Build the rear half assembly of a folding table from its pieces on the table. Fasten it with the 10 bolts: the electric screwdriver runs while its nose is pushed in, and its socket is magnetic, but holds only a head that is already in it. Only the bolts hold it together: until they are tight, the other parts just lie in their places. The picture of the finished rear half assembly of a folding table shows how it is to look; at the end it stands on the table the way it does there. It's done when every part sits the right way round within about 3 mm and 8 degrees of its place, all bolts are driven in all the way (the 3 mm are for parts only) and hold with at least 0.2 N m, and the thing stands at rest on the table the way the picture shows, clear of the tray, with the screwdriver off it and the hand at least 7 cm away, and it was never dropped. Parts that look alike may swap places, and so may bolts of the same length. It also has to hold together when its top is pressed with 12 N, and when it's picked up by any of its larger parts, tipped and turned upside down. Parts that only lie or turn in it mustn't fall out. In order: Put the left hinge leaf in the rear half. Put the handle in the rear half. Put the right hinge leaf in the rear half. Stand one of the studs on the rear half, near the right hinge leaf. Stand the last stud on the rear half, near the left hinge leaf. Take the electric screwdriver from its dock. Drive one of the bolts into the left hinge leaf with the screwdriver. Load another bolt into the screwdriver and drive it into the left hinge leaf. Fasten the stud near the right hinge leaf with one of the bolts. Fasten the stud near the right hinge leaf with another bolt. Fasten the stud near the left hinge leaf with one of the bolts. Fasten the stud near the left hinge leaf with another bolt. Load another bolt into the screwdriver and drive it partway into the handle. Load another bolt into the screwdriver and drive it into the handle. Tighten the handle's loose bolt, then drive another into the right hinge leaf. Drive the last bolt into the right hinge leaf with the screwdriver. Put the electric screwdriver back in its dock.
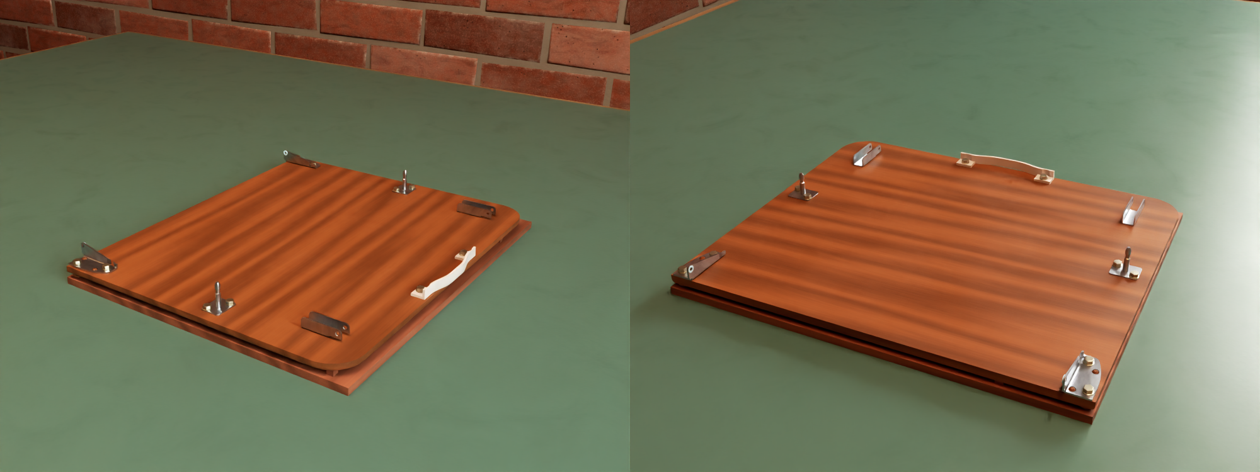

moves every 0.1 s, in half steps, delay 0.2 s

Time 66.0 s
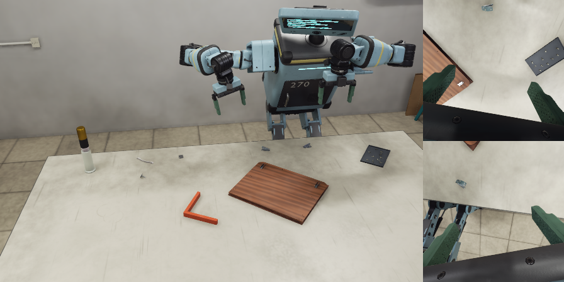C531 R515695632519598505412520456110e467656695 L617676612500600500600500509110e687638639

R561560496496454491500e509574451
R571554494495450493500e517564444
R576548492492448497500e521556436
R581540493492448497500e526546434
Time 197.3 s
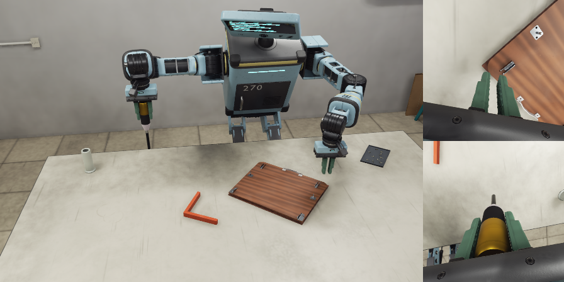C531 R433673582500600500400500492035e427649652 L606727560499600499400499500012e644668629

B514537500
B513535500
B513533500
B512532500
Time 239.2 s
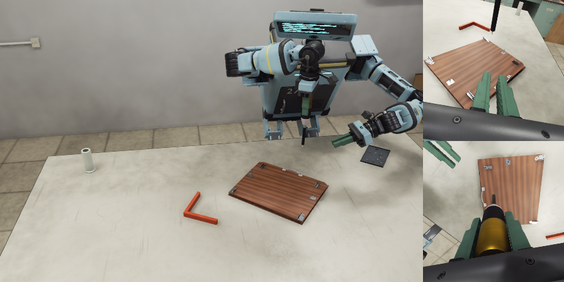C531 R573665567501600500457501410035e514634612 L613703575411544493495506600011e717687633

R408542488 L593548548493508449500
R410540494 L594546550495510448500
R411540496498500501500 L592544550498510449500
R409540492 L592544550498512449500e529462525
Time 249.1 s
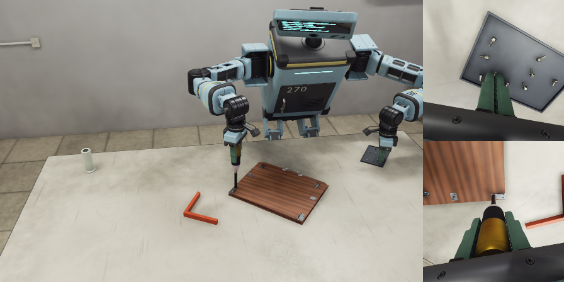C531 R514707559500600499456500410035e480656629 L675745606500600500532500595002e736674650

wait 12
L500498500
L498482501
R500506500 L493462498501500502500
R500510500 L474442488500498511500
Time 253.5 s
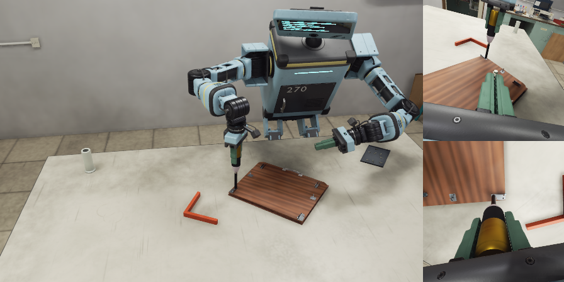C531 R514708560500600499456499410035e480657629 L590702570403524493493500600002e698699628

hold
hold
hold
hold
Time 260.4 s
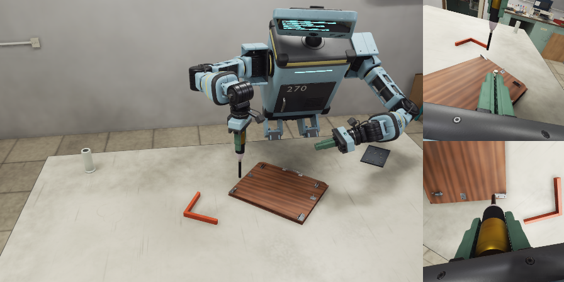C531 R521690560501600499451499413035e485649625 L590702570403524493493500600002e698698628

R593450509500540500500
R595450508500540500500
R595452508500540500500
R596454510500540500500e561464474
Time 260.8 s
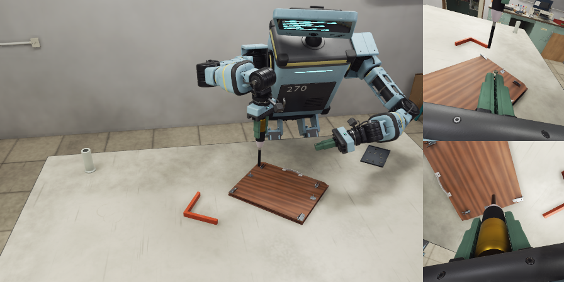C531 R544679562500600499425499434035e495643619 L590702570403524493493500600002e698698628

R595456513499540498500
R593454514499540498500
R593452514499538498500
R596452515500538500500e576460486
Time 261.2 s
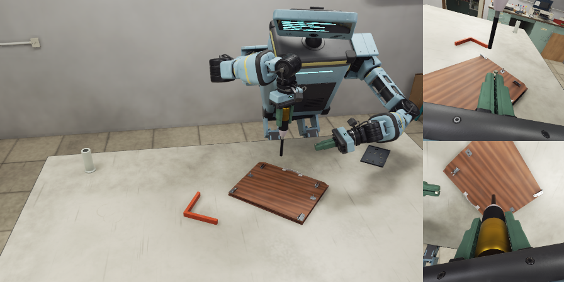C531 R563670565500600499410500456035e509636613 L590702570403524493493500600002e698699628

R594452515500538500500
R586460512500538500500
R565480507500530500500
R536506503499516498500
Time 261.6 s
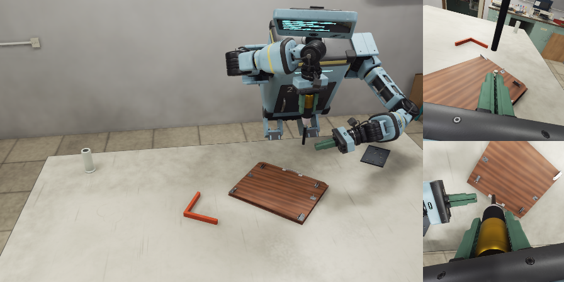C531 R583660568500600499401500483035e526629610 L590702570403524493493500600002e698698628

R511520502499506498500
R501514502
hold
hold
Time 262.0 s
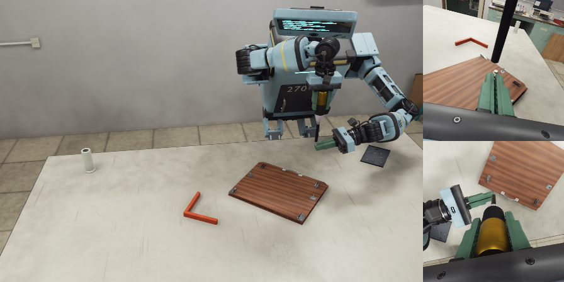C531 R590662568500600499400500495035e528629609 L590702570403524493493500600002e698698628

hold
R500498500
hold
hold
hold
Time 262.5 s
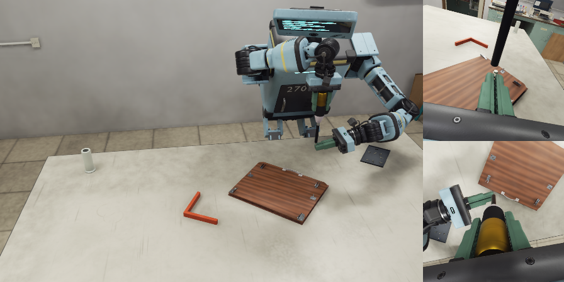C531 R590662568500600499400500494035e528629609 L590702570403524493493500600002e698698628

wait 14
L499496496
L498490494
L497488493
L498490494
hold
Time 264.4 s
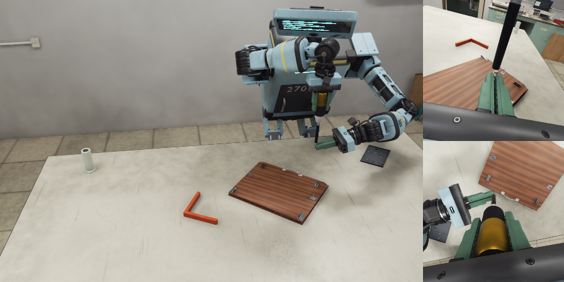C531 R590662568500600499400500494035e529629609 L590700568403524493493500600002e697697627

L502496499
L500496500
L500496500
L500500500
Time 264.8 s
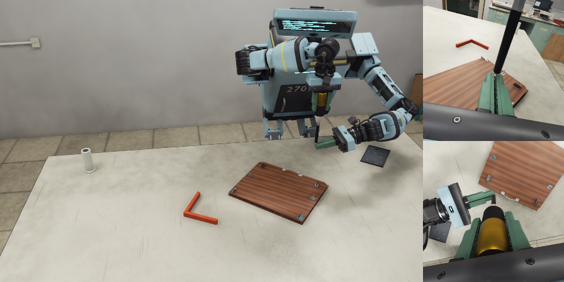C531 R590661568500600499400500494035e528629609 L590700568403524493493500600002e697697627

hold
hold
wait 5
L498496501
hold
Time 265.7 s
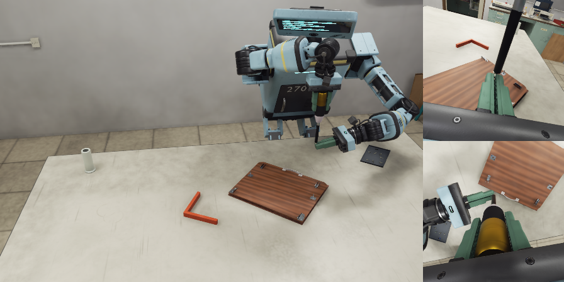C531 R590662568500600499400500494035e528629609 L590700568403524493493500600002e697697627

L501496504
R500500500500492500500 L504496505
R500500500500462500500e498496501
R500500500500432500500e498490505
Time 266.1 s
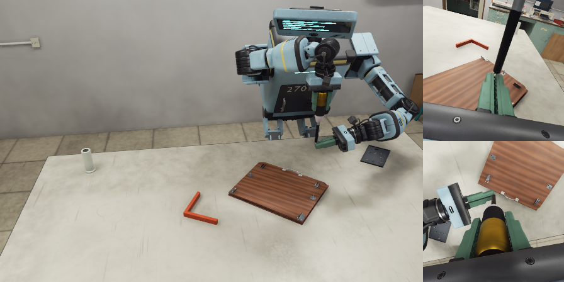C531 R590661568500600499400500492035e529629609 L590699569403524493492500600002e697697627

R500500500498414501500
R502500499498410501500 L500502500
R502496499500408500500e501506497
R500500500500412500500e501494502
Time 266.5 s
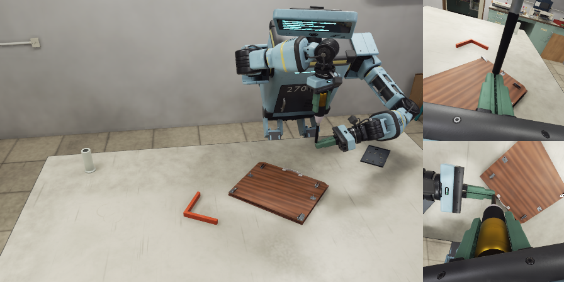C531 R590662568501600499422500438035e528630609 L590699568403524493492500600002e697697627

R501498502500430500500e498488505
R501498502500454500500
R501496502498488501500
R500500500500516500500
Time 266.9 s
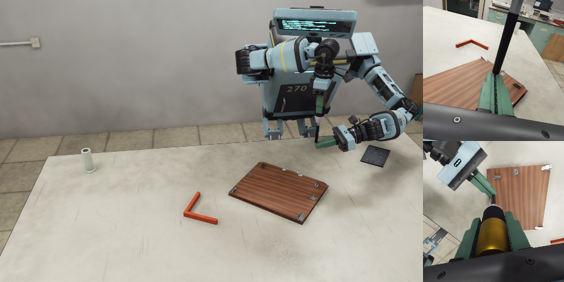C531 R590662569501600500464500407035e528629610 L590699568403524493493500600001e697696627

R500496500
R500496500500506500500
hold
hold
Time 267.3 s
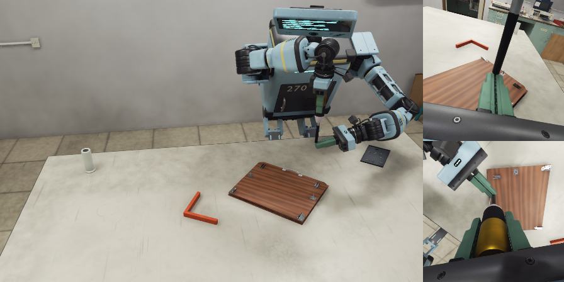C531 R590662568501600500457500410035e528629609 L590699568403524493493500600001e697696627

hold
hold
hold
hold
hold
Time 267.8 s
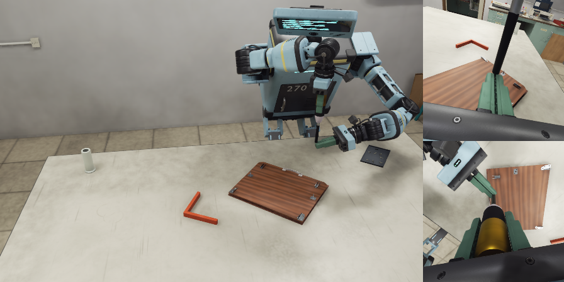C531 R590662568501600500456500410035e528629609 L590699568403524493493500600001e697696627

hold
hold
hold
hold
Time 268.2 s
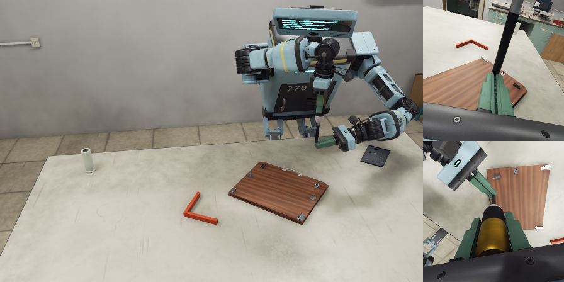C531 R590662568501600500456500410035e528629609 L590699568403524493493500600001e697696627

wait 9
L500502500500500500514
L500500500500500500510
L500500500
hold
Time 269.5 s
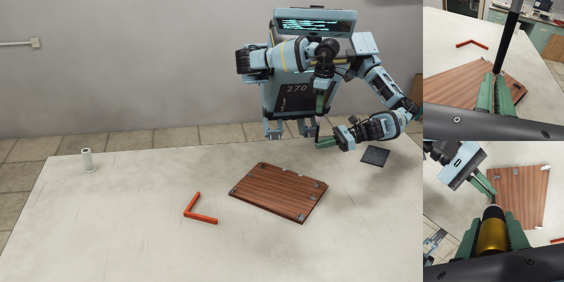C531 R590662568501600500456500410035e528629610 L590699568403524493493500600011e697696627

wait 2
R496494501 L507500502
R487484499 L524500501
R470486494 L547504505498500494500
R446508488e456506508 L573512517493500481500
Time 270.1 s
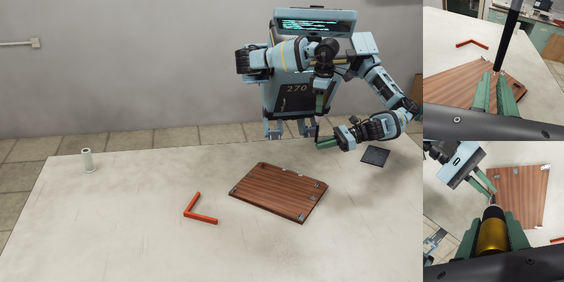C531 R589660568501600500456500410035e528628610 L592699569403524493493500600011e699697628

R424530486 L589524530490500468500
R410538488 L595536541487500454500
R406540489e423526517 L595542547485502444500
R407540486 L594542550485506439500
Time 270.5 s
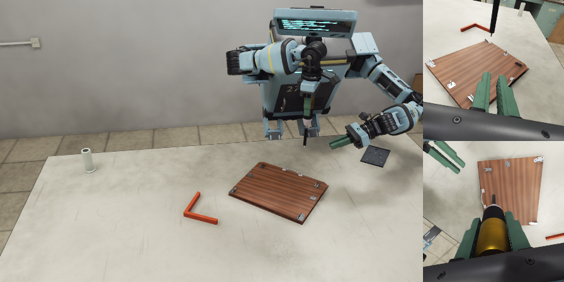C531 R574665566501600499456500410035e515632612 L610705574411544490493509599011e714689633

R409540486 L594540550487508439500
R408540484 L597540551489508438500
R410536483e445524525 L599536552491510437503
R411534485 L604538554493512436500
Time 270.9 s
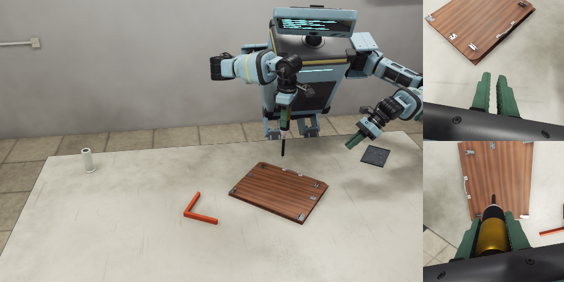C531 R554675562501600500456500410035e501638616 L631713585438578486505521598011e726676639

R411532485 L605542556493512438496
R408534484 L607544555495512438500
R407536482e463518525 L608542553499514436500e515478511
R407540480 L606534554504514437500
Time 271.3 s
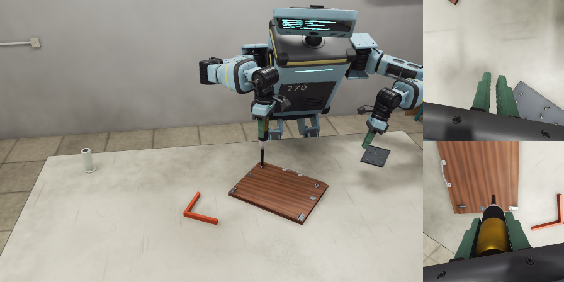C531 R531684559501600500457500410035e491644621 L657723599484598485525519595010e732669645

R412540482 L599532552505514440500
R422544487 L587540544505512447500
R441548492 L566548533504508460500
R470542494 L534544517502504478500
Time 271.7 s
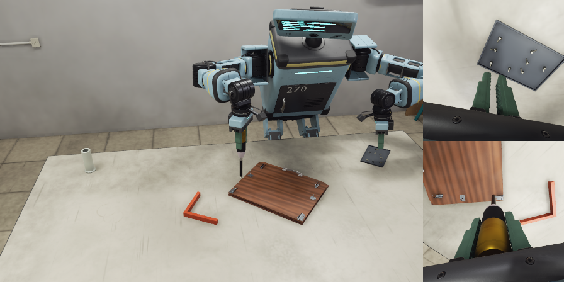C531 R515692555501600500457500410035e484649626 L675730608519597487538505593010e735668647

R490530497e495506504 L513534506
R500514500 L503518501
hold
hold
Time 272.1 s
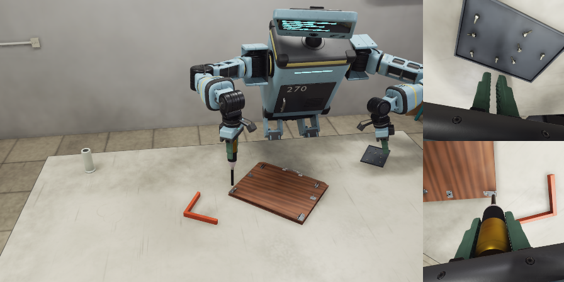C531 R510699555501600499456500410035e483651627 L680737610528595487539500592010e734670647

hold
L500500500
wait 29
R500500500
R494506502 L501510502502502499500
R489514504 L501522504
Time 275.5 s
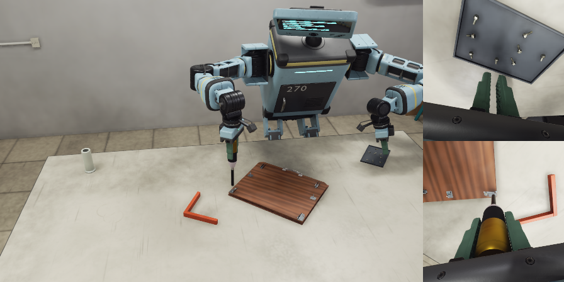C531 R511700555501600499456500410035e483651627 L680738610528595488539500592010e734670647

R490520506 L499526503500502500500
R495520504 L498524501
R500512500 L500518500500502500500
L500512500
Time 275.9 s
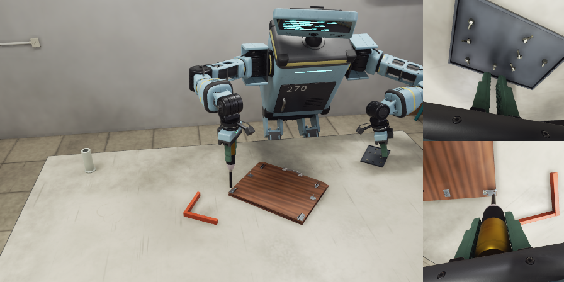C531 R509704556501600499456500410035e481653628 L680743610528595488541500591010e733673647

R500498500 L500508500
L500508500
hold
hold
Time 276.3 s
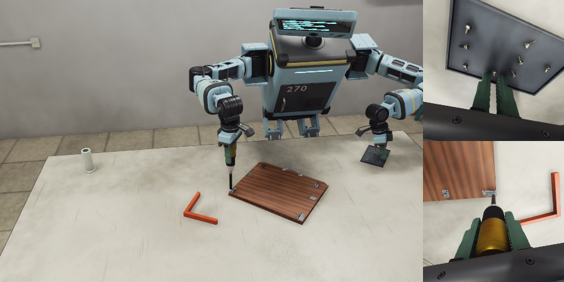C531 R509704555501600499456500410035e481653628 L680745610528595488541500591010e733674647

L500502500500500500490
hold
hold
hold
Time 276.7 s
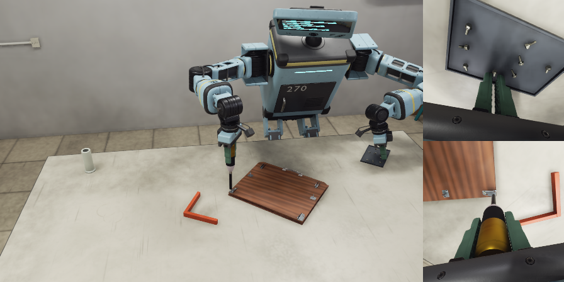C531 R509705555501600499456500410035e481653628 L680745610528595487541500591002e733674647

hold
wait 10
R500500500
hold
R502500499
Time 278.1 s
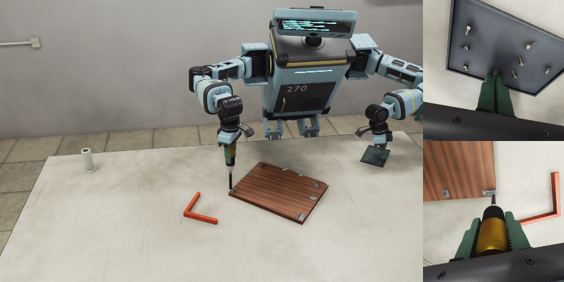C531 R509704555501600499456500410035e481653628 L680745610528595487541500591002e733674647

R502500499
hold
hold
R500498500
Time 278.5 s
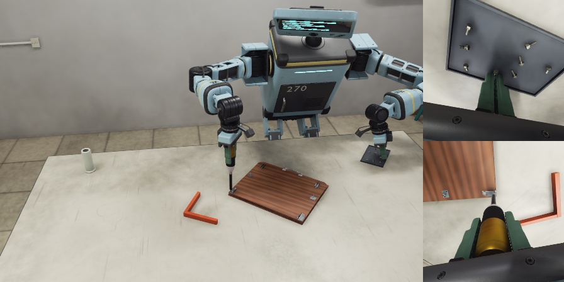C531 R509705555501600499456500410035e482654628 L680745610528595487541500591002e733674647

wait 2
Re497522499
Le499496498
Re498508501
hold
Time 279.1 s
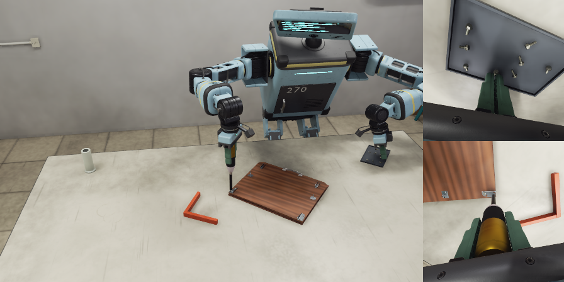C531 R509705555501600499456499410035e481656628 L680744610529595487541500591002e733674646

R501506502
R501498497
hold
R500500500
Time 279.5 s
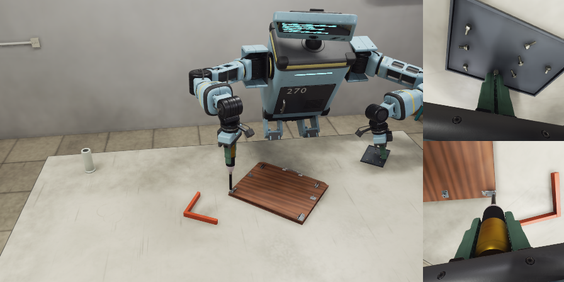C531 R509705555501600499456500410035e482656627 L680745610528595487541500591002e733675646

R500500500
R500502500
hold
hold
